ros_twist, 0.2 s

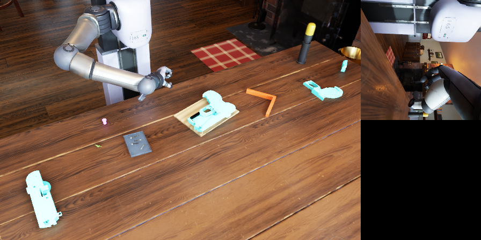R 348 34 95, -1 75 -66, -87 32 38, 16, tips 14 20 91, 14 60 91, 5 37 62, -9 34 55. Base. Camera 1343 -511 884, -64 38 -67, 51 86 1

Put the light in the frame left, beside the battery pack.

twist: {linear: {x: 0.015, y: -0.093, z: 0.005}, angular: {x: -0.32, y: 0.15, z: -0.49}}
gripper: {position: 0.016}
thumb: {thumb_x: 0.000, thumb_y: 0.000, thumb_z: 0.000}
index: {index_x: 0.000, index_y: 0.000, index_z: 0.000}
middle: {middle_x: 0.000, middle_y: 0.000, middle_z: 0.000}
ring: {ring_x: 0.000, ring_y: 0.000, ring_z: 0.000}
cmd_vel: {linear: {x: 0.000, y: 0.000}, angular: {z: 0.00}}
